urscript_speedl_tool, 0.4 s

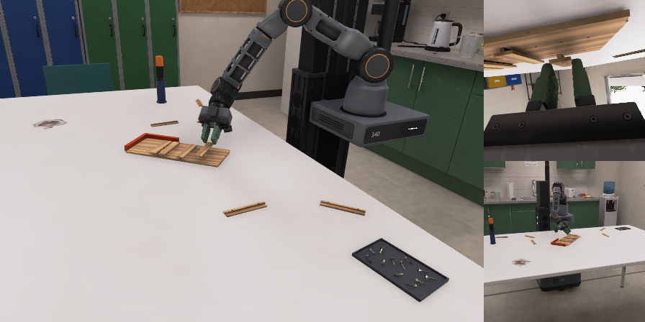R -90 417 1100, -21 67 -71, 96 0 -28, 22. Base. Camera 469, 1 41 91, 100 -3 0

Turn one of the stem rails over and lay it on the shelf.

speedl(in_tool([0.009, 0.003, 0.005, 0.00, -0.02, 0.00]), a=5)
rq_move(204)
set_base([0.000, 0.000, 0.000])
